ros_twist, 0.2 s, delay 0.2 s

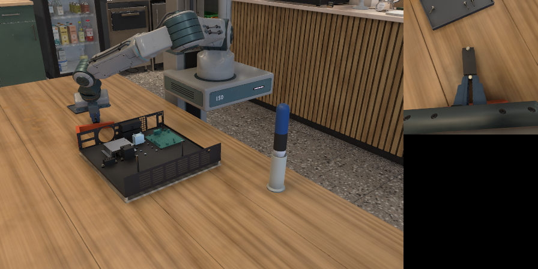R -61 -456 785, -43 19 -88, 33 94 4, 6. Base. Camera 1146 -868 1304, -72 54 -43, 59 80 0

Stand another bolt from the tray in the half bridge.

twist: {linear: {x: 0.000, y: 0.001, z: -0.003}, angular: {x: 0.00, y: 0.00, z: 0.00}}
gripper: {position: 0.000}
cmd_vel: {linear: {x: 0.000, y: 0.000}, angular: {z: 0.00}}
